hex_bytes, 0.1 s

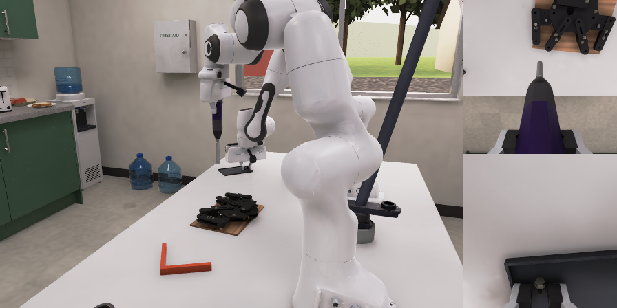R 66 526 1672, 0 100 0, -95 0 -30, 13. L -53 186 1288, -2 100 1, -34 0 -94, 34. Camera 545, 0 26 96, 100 1 0

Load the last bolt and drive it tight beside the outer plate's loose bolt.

7F880B7CE800800800D4C800801800800800800B37
